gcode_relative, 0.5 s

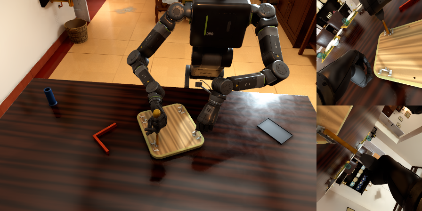R 658 -300 187, 86 -50 -9, 49 87 -6, 0, tips 12 53 118, 19 48 125, 5 37 118, -10 39 73, -22 37 70. L 543 -69 100, 0 0 -100, -87 50 0, 0, tips 18 -41 106, 20 -51 108, 7 -44 68, -10 -42 60, -21 -40 54. Base. Camera 1299 -185 943, -73 -8 -68, -11 99 -1

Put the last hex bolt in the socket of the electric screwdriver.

T1 G91 G1 X1.7 Y-2.8 Z0.0
